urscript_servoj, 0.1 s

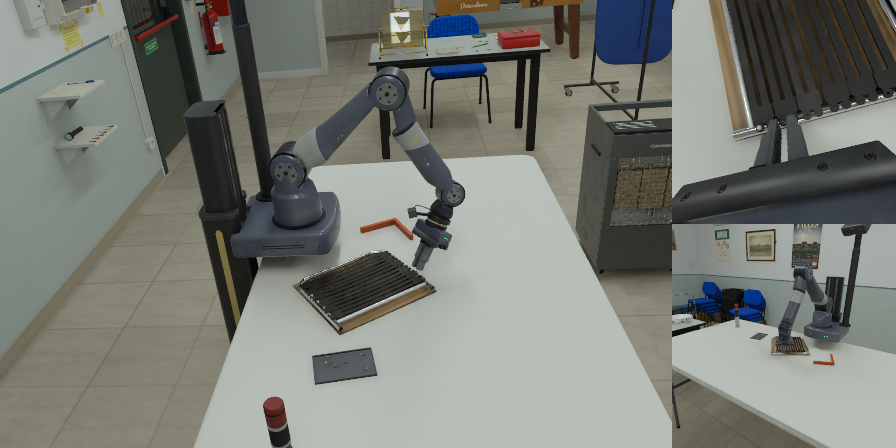R joints 7 59 89 -24 59 -24, 412 -121 47, -43 -30 -85, -57 82 0, 10. Torso joints 531. Base. Camera 399 -1564 986, -13 87 -48, 99 9 -10
servoj([0.1230, 1.0303, 1.5527, -0.4161, 1.0249, -0.4244])
rq_move(231)
set_torso([0.531])
set_base([0.000, 0.000, 0.0000])

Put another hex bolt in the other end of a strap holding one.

servoj([0.1432, 1.0157, 1.5599, -0.4028, 1.0271, -0.4515])
